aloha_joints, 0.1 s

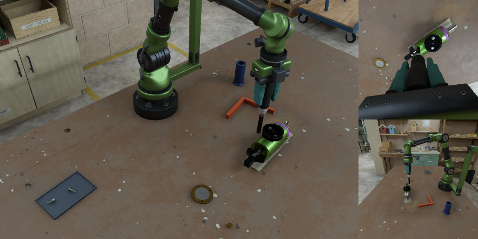R joints -2 16 14 90 -30 88 6, 407 93 233, 1 0 -100, 27 96 0, 38. Camera 884 -635 871, -58 49 -65, 65 76 0
[-0.030, 0.278, 0.245, 1.572, -0.529, 1.537, 0.105, 0.40]

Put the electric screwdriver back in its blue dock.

[-0.096, 0.215, 0.301, 1.608, -0.539, 1.573, 0.063, 0.30]
